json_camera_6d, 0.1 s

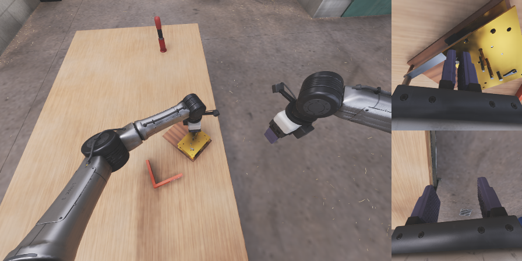R 261 7 477, 0 47 88, 90 -38 20, 60. L -8 -11 738, 0 47 88, 6 88 -47, 8. Base. Head 2 62. Camera 706, 0 -47 -88
{"right": {"position": [0.261, 0.007, 0.477], "rotation": [-0.427, -0.799, 0.423, 0.904, -0.376, 0.203], "gripper": 0.060}, "left": {"position": [-0.008, -0.011, 0.738], "rotation": [0.998, -0.052, 0.028, 0.059, 0.880, -0.471], "gripper": 0.008}, "base": [0.000, 0.000, 0.000], "head": [0.035, 1.083]}

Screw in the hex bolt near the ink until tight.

{"right": {"position": [0.261, 0.007, 0.477], "rotation": [-0.427, -0.799, 0.424, 0.904, -0.375, 0.204], "gripper": 0.060}, "left": {"position": [-0.008, -0.011, 0.738], "rotation": [0.989, 0.133, -0.070, -0.150, 0.872, -0.466], "gripper": 0.005}, "base": [0.000, 0.000, 0.000], "head": [0.032, 1.082]}
